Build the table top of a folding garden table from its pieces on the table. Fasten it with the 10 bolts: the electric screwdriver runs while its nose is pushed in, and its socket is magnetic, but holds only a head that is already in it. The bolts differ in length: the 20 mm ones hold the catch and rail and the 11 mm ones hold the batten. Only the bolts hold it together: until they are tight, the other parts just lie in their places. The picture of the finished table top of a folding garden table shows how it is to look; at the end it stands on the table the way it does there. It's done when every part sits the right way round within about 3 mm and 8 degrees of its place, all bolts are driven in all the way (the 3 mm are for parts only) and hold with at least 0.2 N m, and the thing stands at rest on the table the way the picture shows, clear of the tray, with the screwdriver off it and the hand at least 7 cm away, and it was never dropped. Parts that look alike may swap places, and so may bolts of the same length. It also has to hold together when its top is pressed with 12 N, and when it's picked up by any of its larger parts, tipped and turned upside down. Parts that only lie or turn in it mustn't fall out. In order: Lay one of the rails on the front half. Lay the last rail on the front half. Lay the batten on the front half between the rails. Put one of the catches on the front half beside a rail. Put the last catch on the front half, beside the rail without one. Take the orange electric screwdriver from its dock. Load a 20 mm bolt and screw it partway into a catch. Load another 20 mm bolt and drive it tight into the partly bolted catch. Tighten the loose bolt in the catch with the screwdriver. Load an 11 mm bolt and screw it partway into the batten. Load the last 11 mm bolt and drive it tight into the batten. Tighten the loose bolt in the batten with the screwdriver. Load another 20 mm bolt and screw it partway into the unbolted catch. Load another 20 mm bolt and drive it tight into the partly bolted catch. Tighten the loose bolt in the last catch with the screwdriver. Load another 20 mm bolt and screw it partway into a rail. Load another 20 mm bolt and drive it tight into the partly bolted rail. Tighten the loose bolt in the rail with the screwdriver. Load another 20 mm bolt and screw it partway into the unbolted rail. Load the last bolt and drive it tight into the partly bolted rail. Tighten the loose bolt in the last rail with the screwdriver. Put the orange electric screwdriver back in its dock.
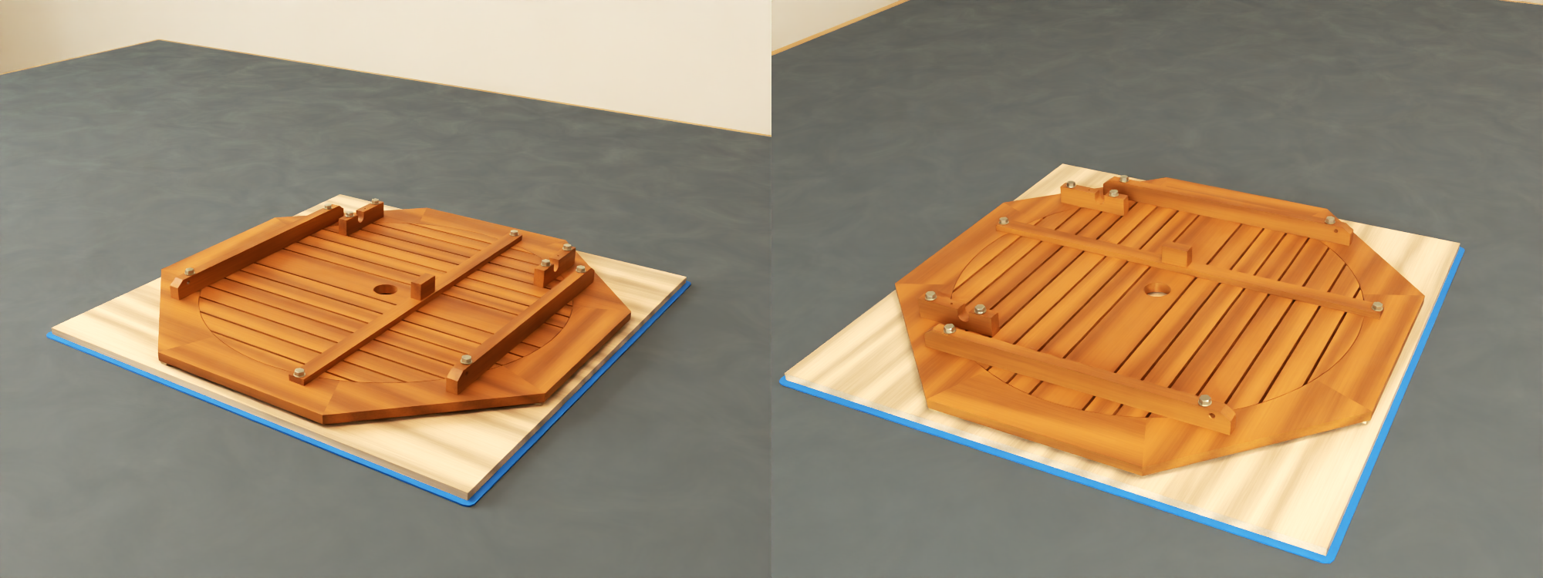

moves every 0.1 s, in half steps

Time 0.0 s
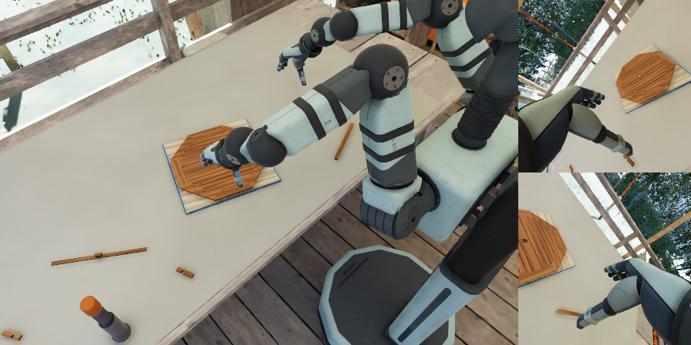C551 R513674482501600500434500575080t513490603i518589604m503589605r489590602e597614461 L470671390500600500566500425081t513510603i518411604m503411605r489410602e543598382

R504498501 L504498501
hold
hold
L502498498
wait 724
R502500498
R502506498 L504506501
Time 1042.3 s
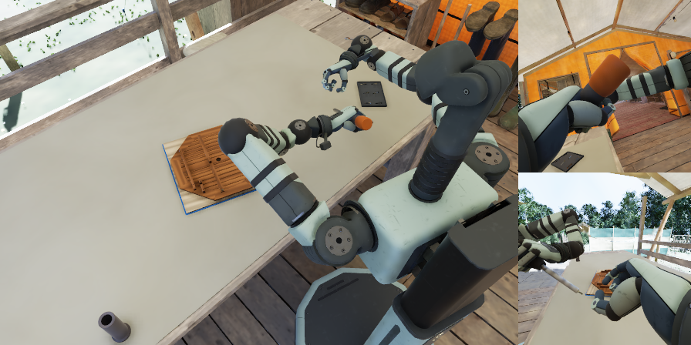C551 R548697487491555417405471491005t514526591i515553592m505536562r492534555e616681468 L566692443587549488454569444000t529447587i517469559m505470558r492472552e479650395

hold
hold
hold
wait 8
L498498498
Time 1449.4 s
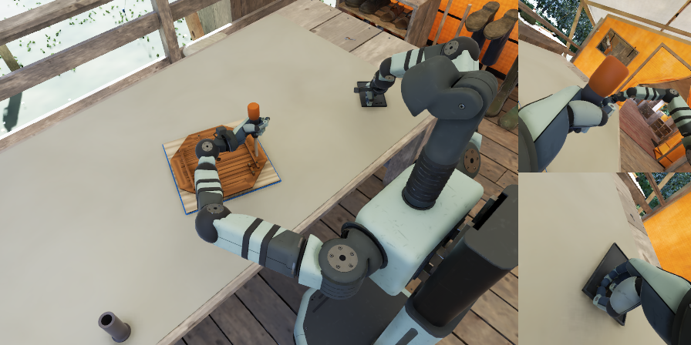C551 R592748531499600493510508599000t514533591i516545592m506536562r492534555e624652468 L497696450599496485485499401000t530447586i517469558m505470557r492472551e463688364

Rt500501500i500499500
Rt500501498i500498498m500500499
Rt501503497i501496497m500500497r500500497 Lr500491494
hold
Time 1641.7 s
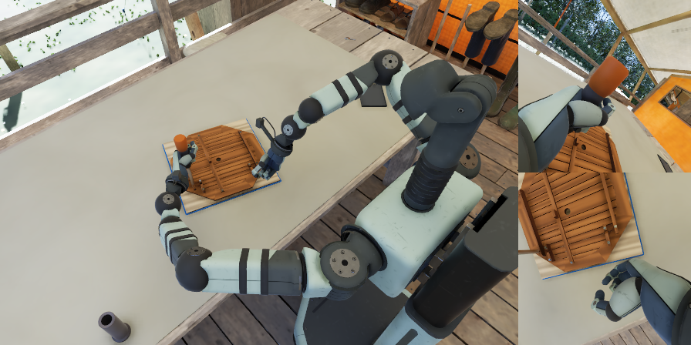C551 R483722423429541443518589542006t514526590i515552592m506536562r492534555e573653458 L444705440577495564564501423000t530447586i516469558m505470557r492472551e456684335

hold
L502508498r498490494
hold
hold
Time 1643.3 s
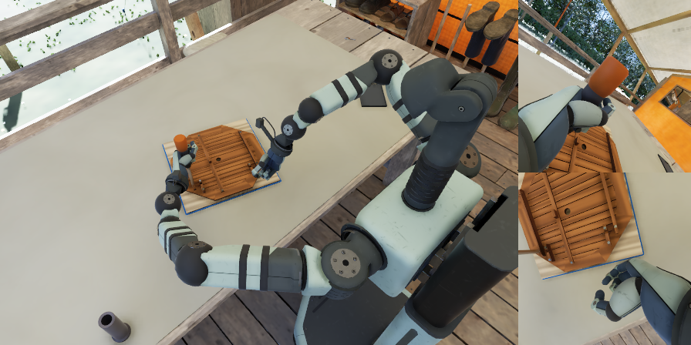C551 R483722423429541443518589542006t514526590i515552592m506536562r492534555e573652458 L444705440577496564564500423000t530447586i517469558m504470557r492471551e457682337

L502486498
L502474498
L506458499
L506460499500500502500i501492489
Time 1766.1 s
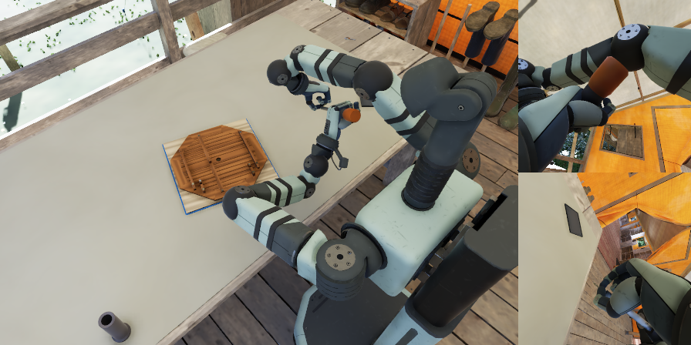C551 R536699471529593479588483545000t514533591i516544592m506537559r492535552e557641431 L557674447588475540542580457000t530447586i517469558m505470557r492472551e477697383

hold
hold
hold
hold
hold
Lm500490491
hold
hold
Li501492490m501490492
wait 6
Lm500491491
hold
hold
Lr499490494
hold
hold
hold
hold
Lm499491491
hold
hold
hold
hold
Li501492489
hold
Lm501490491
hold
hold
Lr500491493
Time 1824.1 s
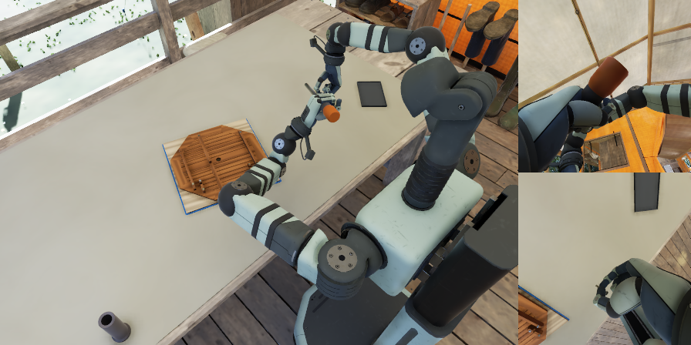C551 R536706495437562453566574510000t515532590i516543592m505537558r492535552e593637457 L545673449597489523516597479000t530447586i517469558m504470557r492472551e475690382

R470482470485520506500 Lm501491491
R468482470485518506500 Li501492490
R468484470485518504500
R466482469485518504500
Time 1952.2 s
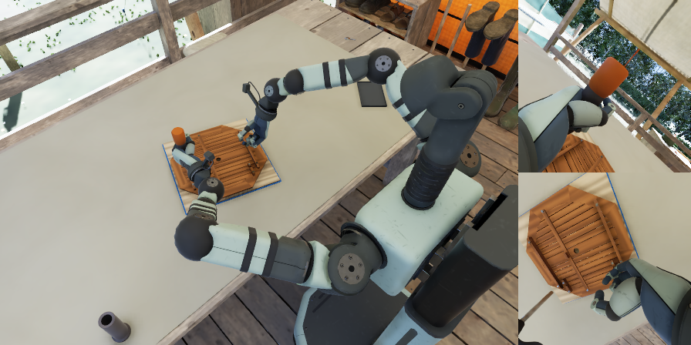C551 R474713450425540448530592527006t515526591i515553592m505537562r492534555e570648454 L436697445509494599600501491000t530447586i517469558m505470557r492472551e460662341

hold
hold
hold
Lr499491493
hold
hold
Lm499491491
hold
hold
Li500492489
hold
hold
hold
Lm501490491
Li501492490
hold
hold
hold
Li502492489
hold
hold
hold
hold
hold
hold
Lm499491491
hold
Li501492489
hold
hold
hold
hold
hold
Lm501490491
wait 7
Lr499490494
Li500492489
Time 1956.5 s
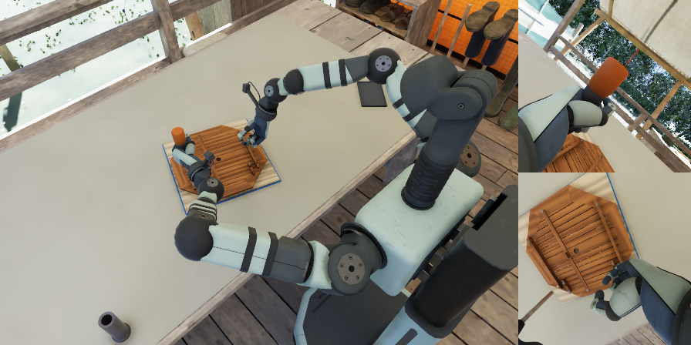C551 R474713450425540448530592527006t515526591i515553592m505537562r492534555e570648454 L436697445509494599600501491000t530447586i517469558m505470557r492472551e460662341

Lm499491491
hold
hold
R506498501502498500500 L502492498i501492489
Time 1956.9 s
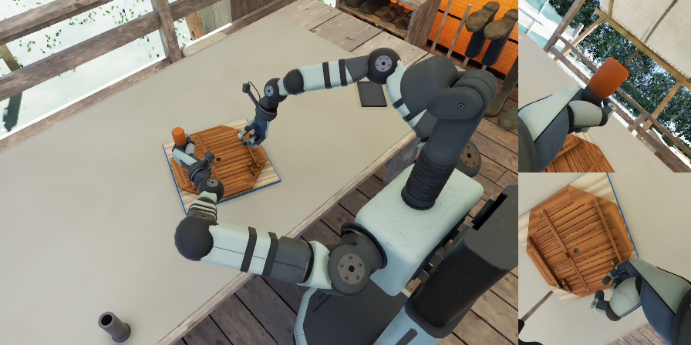C551 R474713450425540448530592527006t515526591i515553592m505537562r492534555e570648454 L436697445509495599600501491000t530447586i516469558m504470557r492471552e460662341

R512498504504496501500 L502482498
R519496509508492501500 L498478484500496500500
R528496516512486500500 L491480461500490500500
R535496523516480498500 L482482439498484502500i502492489m501491491
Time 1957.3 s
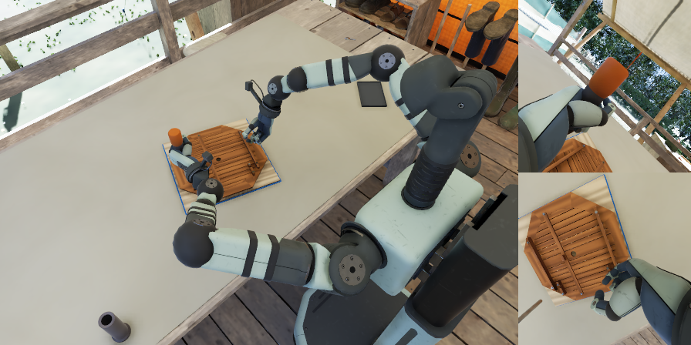C551 R477713452428543446528590534006t515526591i515553592m505537562r492534555e572646454 L434694441506494600600501494000t530447586i516469558m504470557r492471552e461660337

R543494526520474499500 L476482422498480502500r500491493
R549494528522472499500 L473484414498476500500
R551494529524472499500 L471484412500476500500
R553494529524472499500 L469484411500476502500
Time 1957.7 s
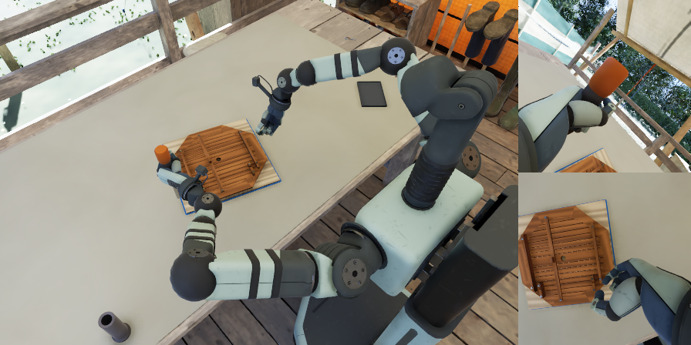C551 R488712459442555440519581555006t515526591i515553592m505537562r492534555e576641453 L426691420487495599599501513000t530447586i517469558m505470557r492472551e462660321

R553494529525472497500 L467482409500476502500
R553496529523472497500 L467480409500476500500
R553496527522470499500 L467482409500476500500
R547496524520474499500 L472486420498478500500
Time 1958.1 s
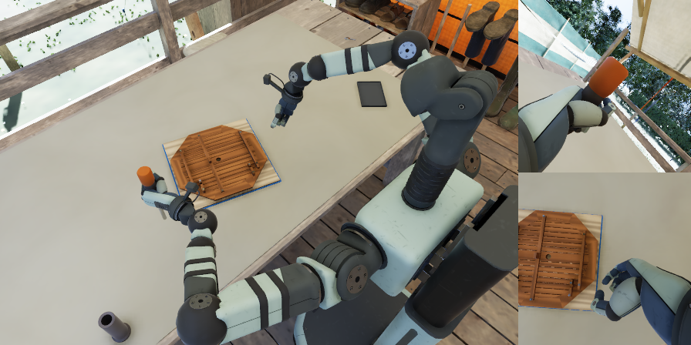C551 R499712465456566439506570571006t515526591i515553592m505537562r492534555e582635451 L418687401469495595595501531000t530447586i517469558m505470557r492472551e466665303

R538498521518480498500 L478488437498482500500i501492489
R530498518514482500500 L482488449500486500500e518510466
R532500520514482500500 L481490447500486500500e519422509
R541498525518478498500 L477484430500480500500e532348548
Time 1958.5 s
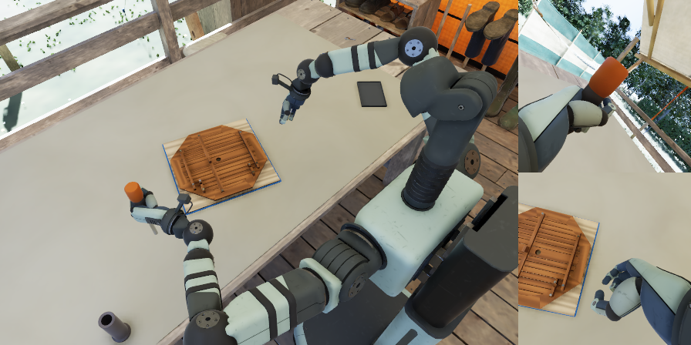C551 R506712469465573442496561579006t515526591i515553592m505537562r492534555e585632449 L412686388459495591591501541000t530447586i517469558m505470557r492472551e470664295

R549494528522474499500 L473478416498476502500e542346566
R551492529524472499500 L471478410500474502500m499491491e543386560
R549492526524472499500 L469482409500476500500e538418553
R547496526524472499500 L467484409500476500500r499491493e536434547
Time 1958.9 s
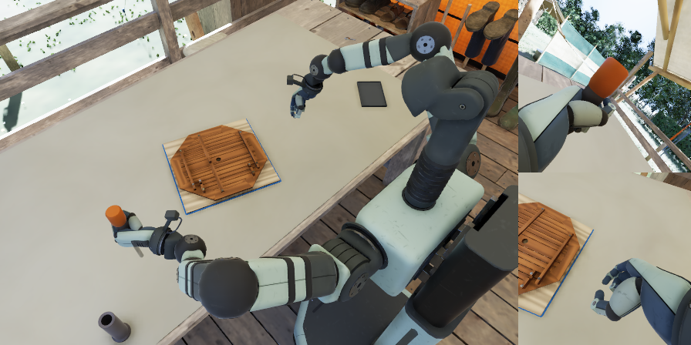C551 R517711476477583450479546586006t515526591i515553592m505537562r492534555e590627446 L405683369443495582582501557000t530447586i517469558m504470557r492472551e479638307

R547498526524472499500 L467480411500474500500e535448543
R549496528522472499500 L471482412498474500500e530460534
R551494529522472499500 L471484412498474500500e522470531
R553496527524472499500 L469488411498474500500e514478532
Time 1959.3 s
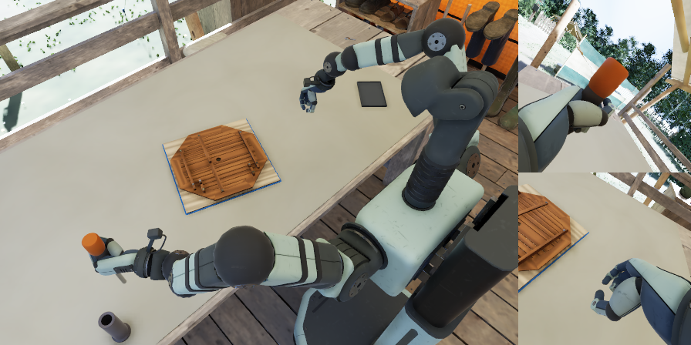C551 R528711482487591461461531587006t515526591i515553592m505537562r492534555e596624444 L397679349429495570570502571000t530447586i517469558m504470557r492472551e485628315

R553498527525472497500 L469488413498476500500m500490491e508486529
R553496527523472497500 L472486418500476500500e505492523
R551494525522470499500 L475492428500478500500e499498520
R553496527524470499500 L481502447498484500500e489504521
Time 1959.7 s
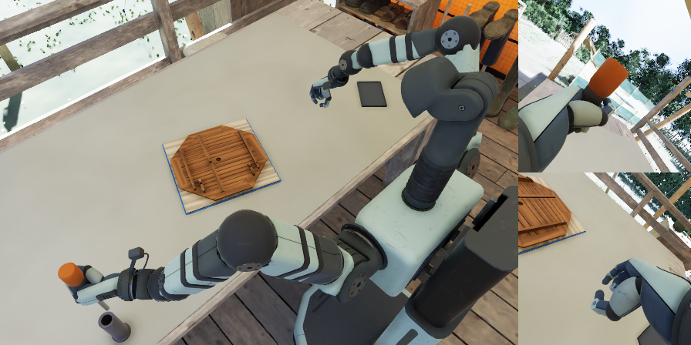C551 R539710488495597476443517580006t515526591i515553592m505537562r492534555e603622442 L390678332419494558558502581000t530447586i517469558m504470557r492472551e487626321

R553498527524472499500 L488514468498490500500m501490491e481510522
R551498527522472499500 L494520485e479512520
R547498526522474499500 L499518496i500492489
R542498521520478499500 L504510501e491506507
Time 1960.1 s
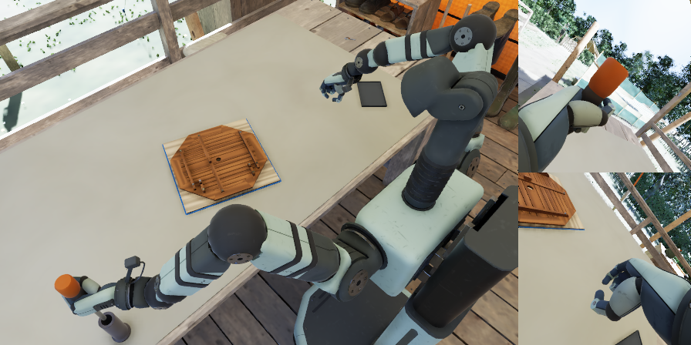C551 R549710495500600493428505569006t515526591i515553592m505537562r492534555e611621442 L388682329417495556556502583000t530447586i516469558m505470557r492472551e483628325

R536498515516482500500 L504502501500500498500r499490494
R527500512510486499500
R515500508
R508500503502498500500 Li501492489
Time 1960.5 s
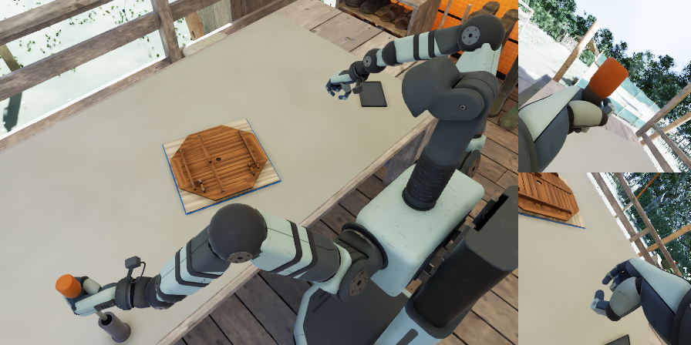C551 R553710497501600499422501563006t515526591i515553592m505537562r492534555e615621442 L388682329417495556556501583000t530447586i516469558m505470557r492471552e482629325

hold
Lm500490491
hold
hold
hold
Li502492489
hold
hold
Lm499490491
Lr499491493
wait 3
Lr500491493
Lm501490491
hold
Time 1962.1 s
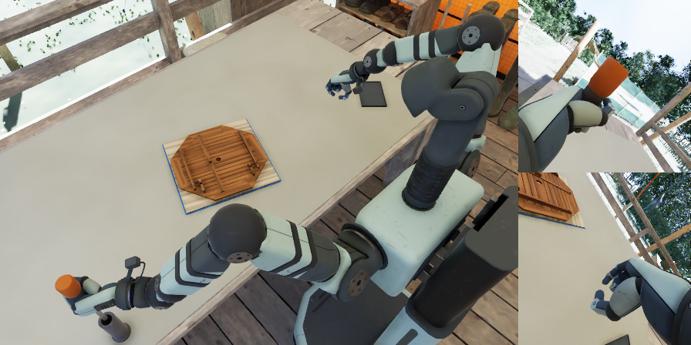C551 R553710497500600500422500563006t515526591i515553592m505537562r492534555e616621442 L388683329417495556556501583000t530447586i517469558m505470557r492472551e482629325

Li501492490
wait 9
Li500492489m499490491
hold
hold
hold
hold
hold
Li501492489r499491494
Lm501490491
hold
hold
Li502492489
hold
hold
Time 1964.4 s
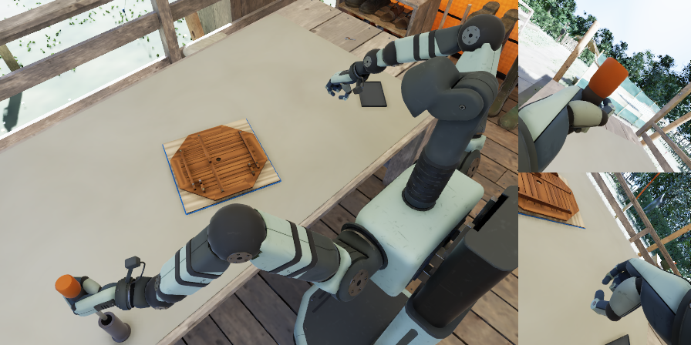C551 R553710497500600500422500563006t515526591i515553592m505537562r492534555e616621442 L388683329417495556556501583000t530447586i517469558m505470557r492472552e482629325

L502504500e493504509
L502512500e485510520
L502526500e479518523
L502536500
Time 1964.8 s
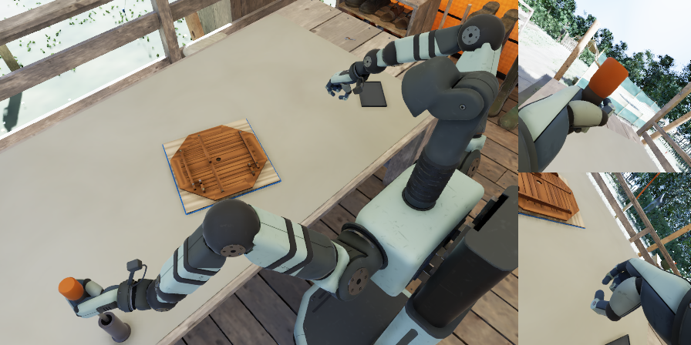C551 R553711497500600500422500563006t515526591i515553592m505537562r492534555e615621442 L388687329417495556556502583000t530447586i517469558m505470557r492472552e480631329

L502542500r499491493
L500542500
L502544498
L504544499i501492490
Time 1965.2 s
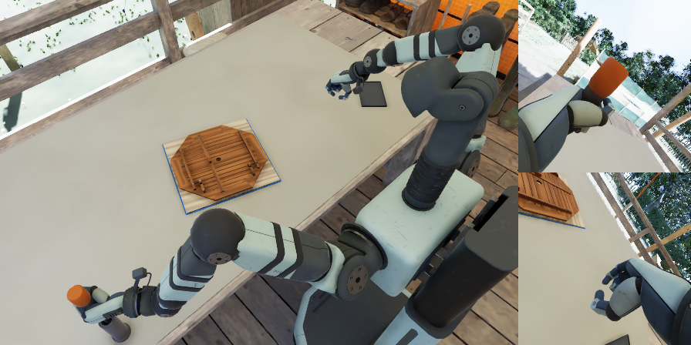C551 R553710497500600500422500563006t515526591i515553592m505537562r492534555e616621442 L388697329417495556556501583000t530447586i517469558m505470557r492472551e474637329

L504544499
L504540501m499490491
L502530500
L502518498
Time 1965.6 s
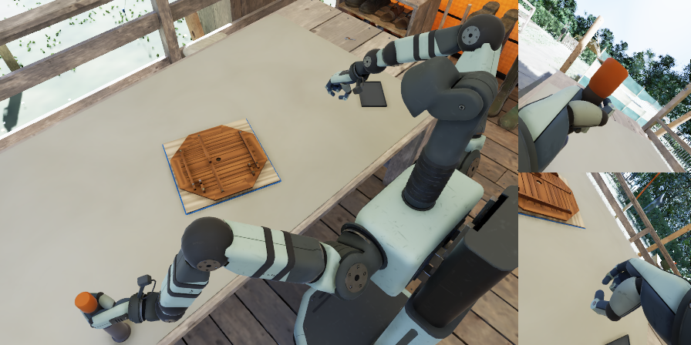C551 R553710497500600500422500563006t515526591i515553592m505537562r492534555e616621442 L388705329417495556556501583000t530447586i517469558m504470557r492472551e469644329

hold
L504498499
hold
Lm501490491
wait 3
Li500492489
Lr500490493
hold
hold
Li501492489
hold
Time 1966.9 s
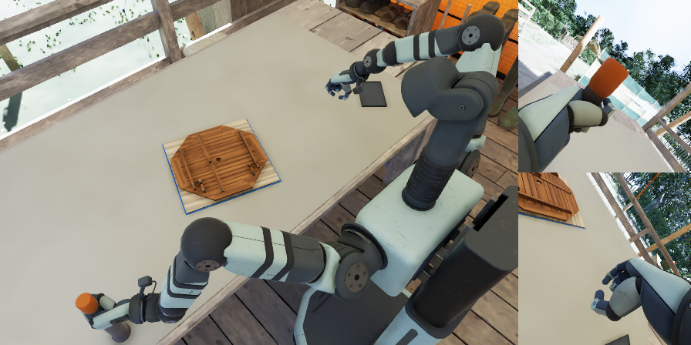C551 R553710497500600500422500563006t515526591i515553592m505537562r492534555e616621442 L388706329417495556556501583000t530447586i516469558m504470557r492472551e468645329

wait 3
Lm499490491
hold
hold
Li502492489
hold
hold
Lm501490491
hold
Lr499491494
hold
hold
Li501492489
L504498501
L504502501498500502500
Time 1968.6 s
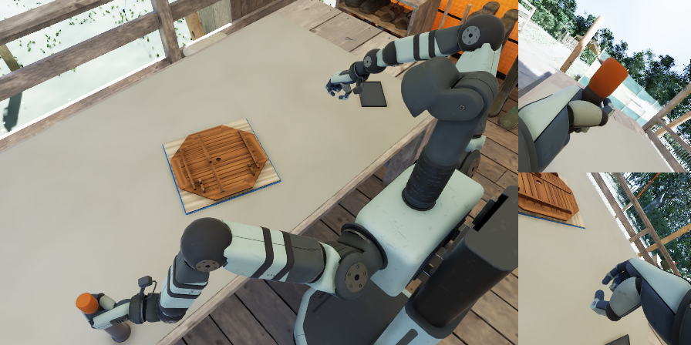C551 R553710497500600500422500563006t515526591i515553592m505537562r492534555e616621442 L388706329417495556556501583000t530447586i517469558m505470557r492472552e468645329

L504508501
L502510500
L504510499
L506506497m499490491
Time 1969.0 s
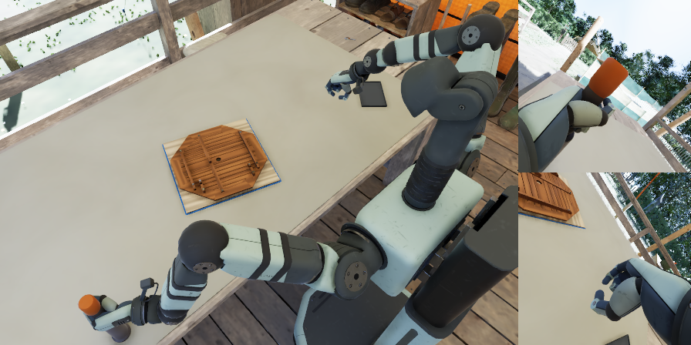C551 R553710497500600500422500563006t515526591i515553592m505537562r492534555e616621442 L388709329417495556556503583000t530447586i517469558m505470557r492472552e467647329

L507504495
L509502495
hold
Lr499491493
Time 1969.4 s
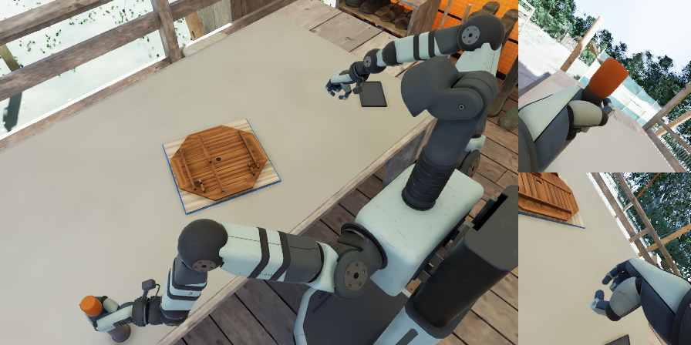C551 R553711497500600500422500563006t515526591i515553592m505537562r492534555e616621442 L388710329417494556556503583000t530447586i517469558m504470557r492471552e466648330

L507500495
hold
Li500492489m501490491
hold
hold
hold
hold
Li501492489
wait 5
Li502492489
Lm500490491
hold
hold
hold
L507502495500500500500i500497497m500497497r500497498
Lt499501502i500500503m500497499
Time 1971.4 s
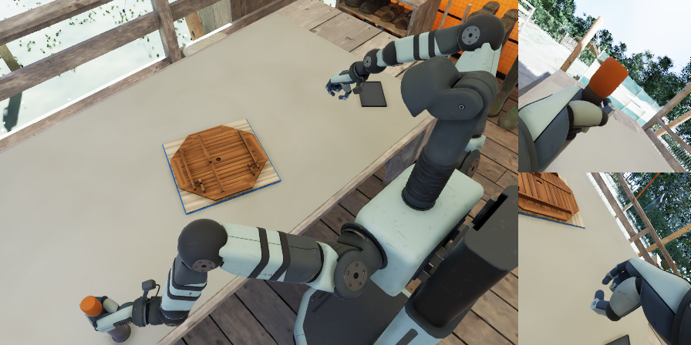C551 R553711497500600500422500563006t515526591i515553592m505537562r492534555e616621442 L388710329417494556556502583000t530447586i517469558m505470557r492472552e466648330

Lt499512511i500499523m500499508r500499504
Lt496535519i501479542m499483534r499495525
Lt490549516i502453542m499460544r497471545
Lt488545507i504444522m499445534r496445542
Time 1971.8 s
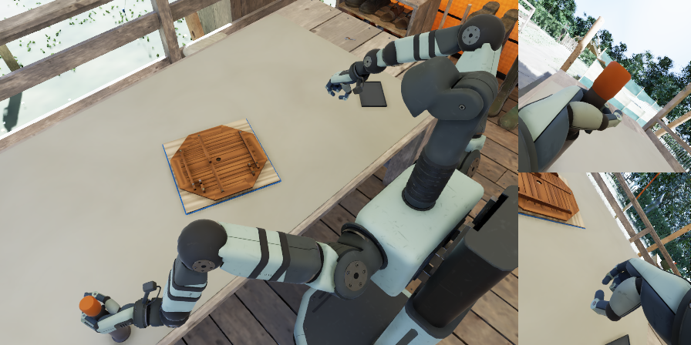C551 R553710497500600500422500563006t515526591i515553592m505537562r492534555e616621442 L389710328417494556556502583010t526477605i518451602m504457592r491468580e466648330

Lt488531499i500464504m499456514r499449523
L502498500t491517497i499485498m500482502r500469504
Lt494510498i498494498m500490499r501487498
Lm500495499r500491499
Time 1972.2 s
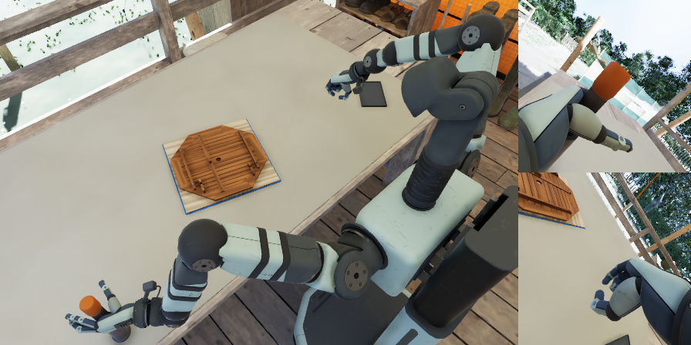C551 R553711497500600500422500563006t515526591i515553592m505537562r492534555e616621442 L389710328417494556556502583080t514507604i518414605m503416606r490418603e466648330

hold
hold
hold
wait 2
Le501500506
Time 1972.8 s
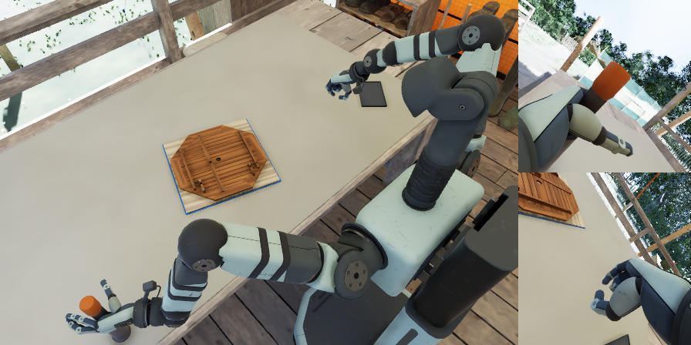C551 R553710497500600500422500563006t515526591i515553592m505537562r492534555e616621442 L389710328417494556556502583081t513510603i517415605m503411605r489410602e466648330

Le500500518
Le499502526
Le499504526
Le497506526
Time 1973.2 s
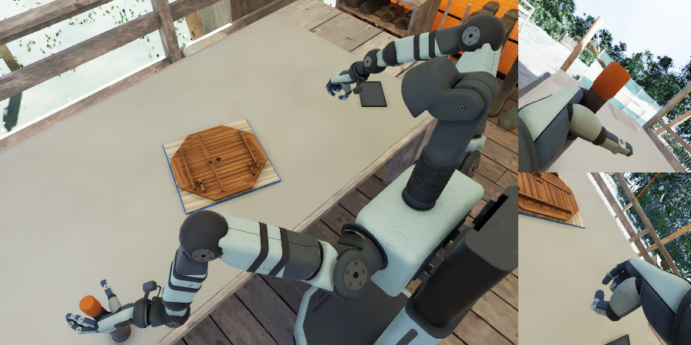C551 R553711497500600500422500563006t515526591i515553592m505537562r492534555e616622442 L389710328417494556556502583081t513510603i517415605m503411605r489410602e466649336

Le497508526
Le495512526
Le494516528
Le494518529
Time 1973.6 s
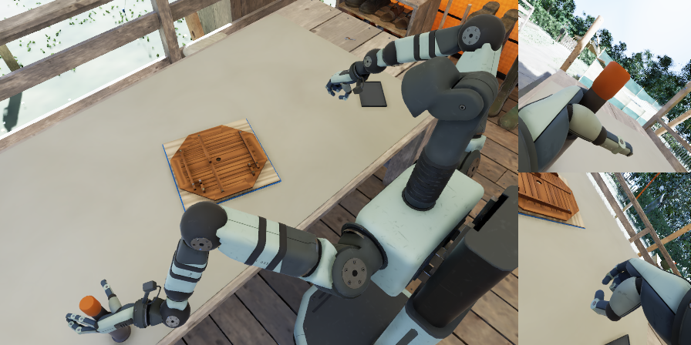C551 R553710497500600500422500563006t515526591i515553592m505537562r492534555e616621442 L389710328418494556556502583081t513510603i517415605m503411605r489410602e465651342

Le494522533
L504498499e494522529
L511498493
L522500487
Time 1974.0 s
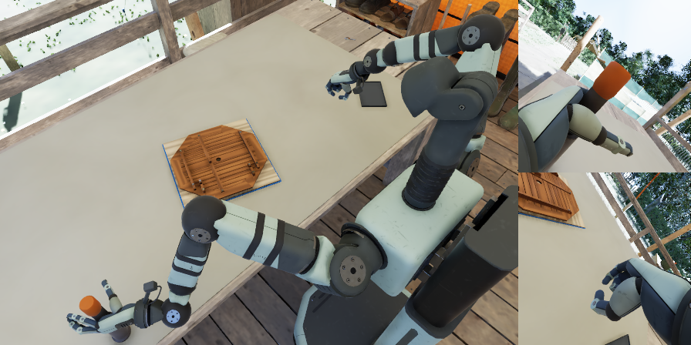C551 R553711497500600500422500563006t515526591i515553592m505537562r492534555e616622442 L390710328417495556556502583081t513510603i517415605m503411605r489410602e464655347

L538500475
L553500464
L562502458
L557504463e500494434
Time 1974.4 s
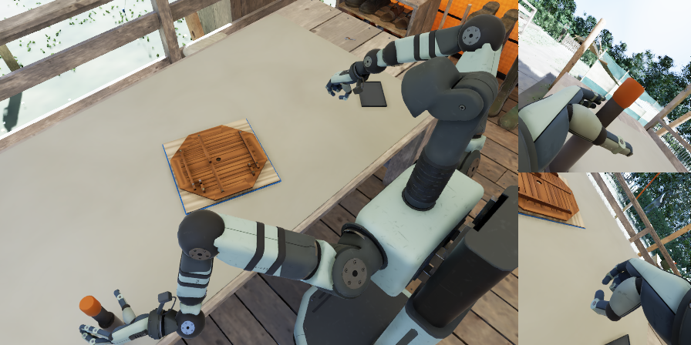C551 R553710497500600500422500563006t515526591i515553592m505537562r492534555e616622442 L398711322417494556556502583081t513510603i517415605m503411605r489410602e464652336

L535502480
hold
L502498500
hold
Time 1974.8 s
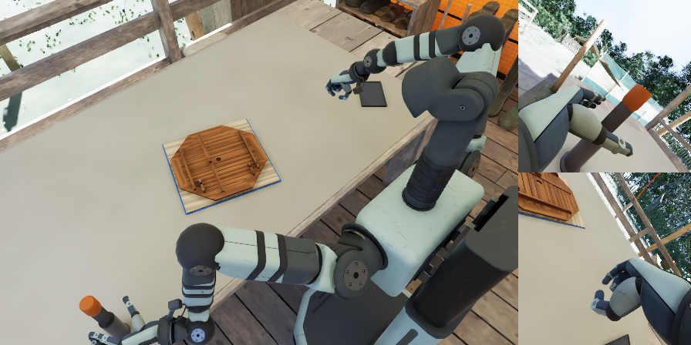C551 R553711497500600500422500563006t515526591i515553592m505537562r492534555e616622442 L404711319417494556556502583081t513510603i517415605m503411605r489410602e464651330

hold
hold
hold
hold
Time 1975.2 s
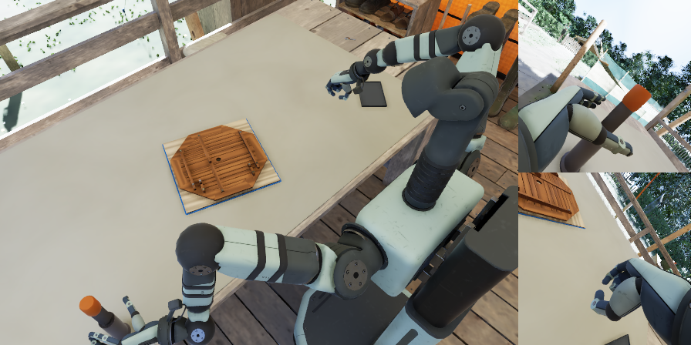C551 R553710497500600500422500563006t515526591i515553592m505537562r492534555e616622442 L404711318417494556556502583081t513510603i517415605m503411605r489410602e464651330

hold
hold
hold
hold
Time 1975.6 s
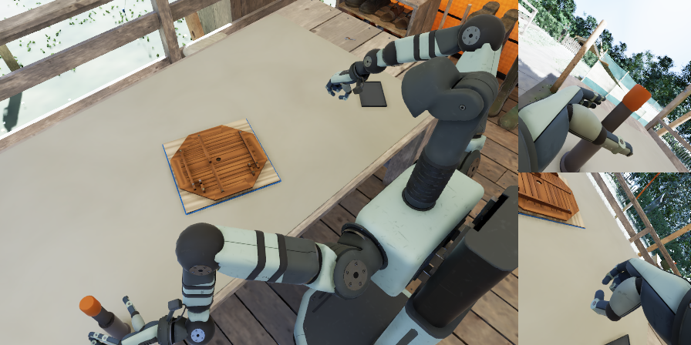C551 R553710497500600500422500563006t515526591i515553592m505537562r492534555e616622442 L404711318417494556556502583081t513510603i517415605m503411605r489410602e464651330

hold
hold
hold
hold
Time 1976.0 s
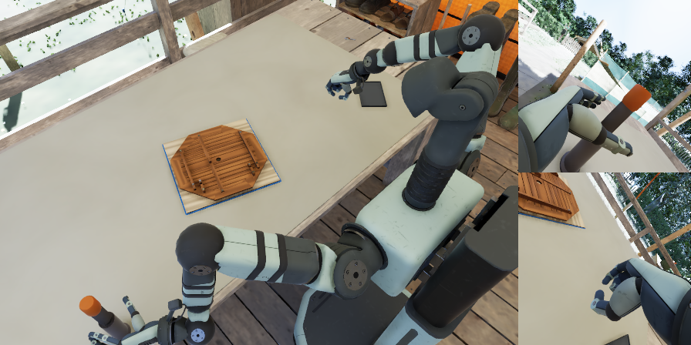C551 R553710497500600500422500563006t515526591i515553592m505537562r492534555e616622442 L404711318417494556556502583081t513510603i517415605m503411605r489410602e464651330

done
